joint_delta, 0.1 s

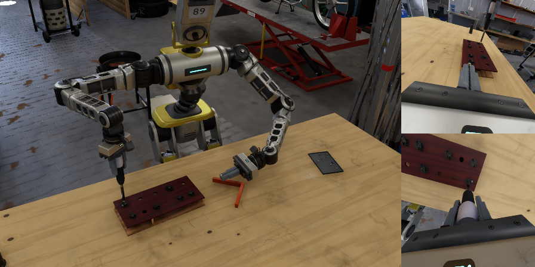R joints 85 85 -81 109 -89 94 -10, 366 -420 966, 0 0 -100, 55 -84 0, 34. L joints 47 29 -72 78 -39 42 -95, 452 -50 863, 0 -98 -19, -100 0 0, 2. Torso joints 401. Base. Camera 1428 -606 1794, -76 36 -55, 42 91 0

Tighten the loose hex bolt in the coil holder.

R506494509488504514499466 L499499500499500501499499 B500500500
